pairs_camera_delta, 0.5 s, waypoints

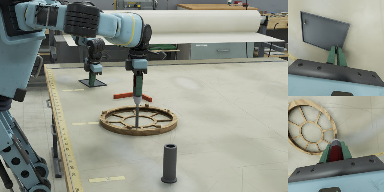R -22 -20 1676, -2 96 28, 17 28 -95, 32. L -268 -66 2368, -16 85 50, 48 51 -72, 8. Base. Camera 620, 2 -96 -28

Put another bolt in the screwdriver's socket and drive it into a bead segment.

R: position x=+0 y=+0 z=+0 rotation rx=+0.1 ry=+0.0 rz=+0.1 grip=-32 | L: position x=-3 y=+6 z=+3 rotation rx=-13.2 ry=+1.9 rz=-7.5 grip=+1 | base forward=+0 left=+0 turn_left=+0.0
